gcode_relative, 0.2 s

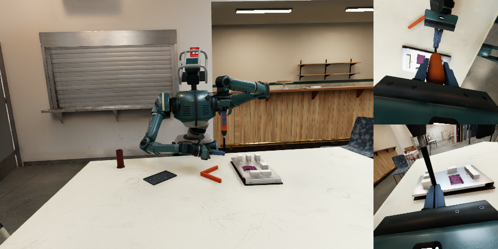R 448 104 97, -1 98 -17, 100 0 0, 2. L 448 111 269, 0 1 -100, -100 5 0, 34. Base. Camera 1565 -147 467, -98 6 -18, 6 100 -4

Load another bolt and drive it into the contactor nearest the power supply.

T1 G91 G1 X-0.7 Y-0.3 Z-0.5 A0.0 B0.0 C0.0 S15.5
T2 G91 G1 X0.0 Y0.0 Z0.0 A0.0 B0.0 C0.0 S0.4
